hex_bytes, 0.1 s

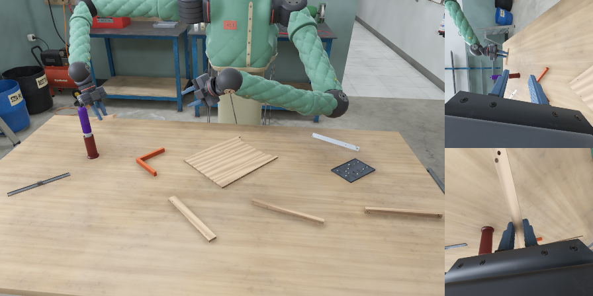R -530 656 1324, 36 91 -19, 66 -10 75, 18. L -128 502 1170, -74 50 45, 43 87 -26, 41. Base. Camera 760, 0 53 85, 100 0 0

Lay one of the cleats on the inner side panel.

6E587D8497A16D08FCFFF800800800800800800A0D800800800
